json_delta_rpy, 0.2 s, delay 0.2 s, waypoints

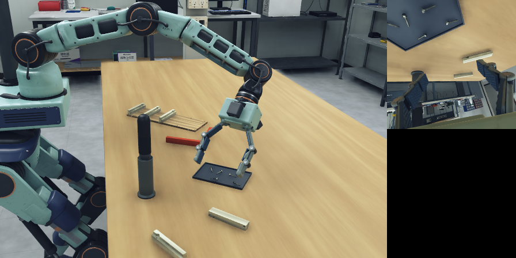R 501 -408 842, -51 -48 -71, 68 -73 0, 114. Base. Camera 233 -1262 1330, 21 89 -40, 98 -22 2

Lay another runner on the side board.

{"arm": {"position": {"x": 0.1, "y": 0.7, "z": -0.2}, "grip": 0.83}, "base": {"forward": 0.6, "left": -59.2, "turn_left": 0.1}}
